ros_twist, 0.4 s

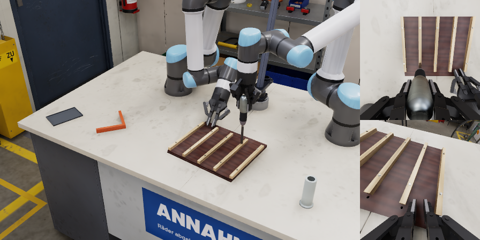R 292 -96 39, 69 1 -72, 16 -98 14, 14. L 363 83 214, 1 0 -100, -10 -99 0, 35. Camera 1658 631 1026, -71 -46 -54, -54 84 -2

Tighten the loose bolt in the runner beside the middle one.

right_twist: {linear: {x: 0.000, y: 0.000, z: 0.000}, angular: {x: 0.00, y: 0.00, z: 0.00}}
right_gripper: {position: 0.014}
left_twist: {linear: {x: 0.000, y: -0.001, z: -0.002}, angular: {x: 0.00, y: 0.00, z: 0.00}}
left_gripper: {position: 0.026}
